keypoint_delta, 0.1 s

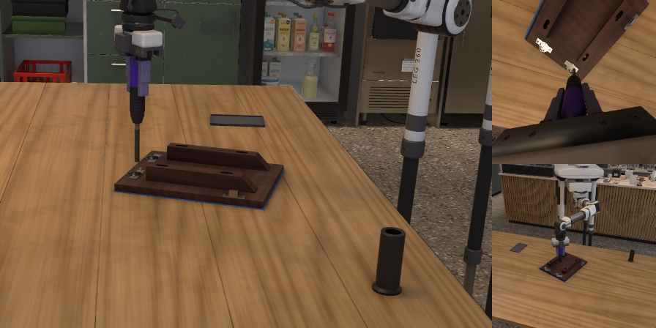R -202 384 1633, 0 100 0, 63 0 -78, 32. Base. Camera 591, 1 31 95, 100 -5 0

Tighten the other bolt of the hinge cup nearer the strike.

R502497505523501476478501522
